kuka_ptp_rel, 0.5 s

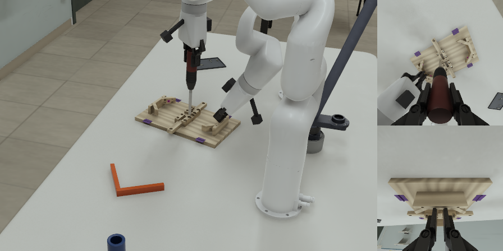R joints 11 12 60 140 -60 52 -46, 281 11 75, 52 -16 -84, 30 96 0, 11. L joints 10 -1 35 114 1 67 88, 391 -3 253, -1 -1 -100, 69 -72 0, 34. Camera 65 1464 896, 19 -84 -51, -97 -24 4

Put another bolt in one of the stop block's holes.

R: PTP_REL {A1 -0.98, A2 -1.95, A3 0.95, A4 0.02, A5 2.27, A6 -0.51, A7 -2.03}
L: PTP_REL {A1 -0.03, A2 -0.32, A3 -0.10, A4 -0.85, A5 0.19, A6 1.12, A7 -0.18}
L: GRIP(0.0)
